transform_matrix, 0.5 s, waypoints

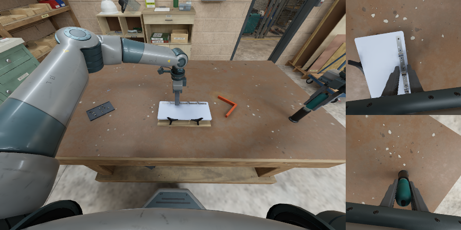R 568 -708 120, 0 0 -100, -94 -34 0, 32. L 651 -16 59, 0 -1 -100, 100 -1 0, 23. Base. Camera 133 -2 555, 64 1 -77, 2 -100 0
right matrix: 0.342 -0.940 0.000 0.568 -0.940 -0.342 0.002 -0.708 -0.002 -0.001 -1.000 0.120; gripper: 0.032
left matrix: 0.005 1.000 0.003 0.651 1.000 -0.005 -0.008 -0.016 -0.008 0.003 -1.000 0.059; gripper: 0.023
base: 0.000 0.000 0.000

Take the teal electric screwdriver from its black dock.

right matrix: 0.342 -0.940 -0.005 0.568 -0.940 -0.342 0.001 -0.708 -0.002 0.005 -1.000 0.147; gripper: 0.000
left matrix: 0.019 1.000 0.000 0.650 1.000 -0.019 -0.007 -0.009 -0.007 0.000 -1.000 0.082
